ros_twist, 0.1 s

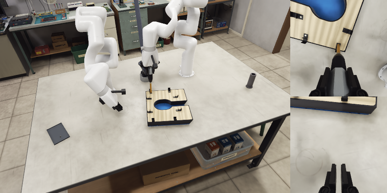R 365 -299 104, 8 44 -90, 98 -19 0, 8. L 236 -41 231, -1 -1 -100, 0 -100 1, 29. Camera 1276 -384 923, -74 21 -64, 32 95 -6

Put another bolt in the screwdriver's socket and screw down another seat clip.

right_twist: {linear: {x: 0.000, y: 0.000, z: 0.000}, angular: {x: 0.00, y: 0.00, z: 0.00}}
right_gripper: {position: 0.009}
left_twist: {linear: {x: 0.009, y: -0.002, z: 0.001}, angular: {x: -0.04, y: 0.04, z: 0.01}}
left_gripper: {position: 0.001}
